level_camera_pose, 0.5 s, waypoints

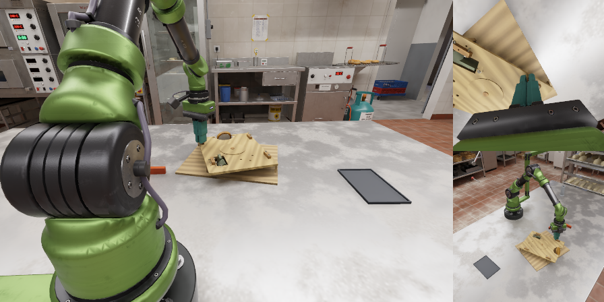R -87 256 644, 0 100 0, -84 0 55, 5. Camera 314, -1 43 90, 100 1 0
R478564411500600500416500555005

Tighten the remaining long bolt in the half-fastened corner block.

R478564412501600500478500598006
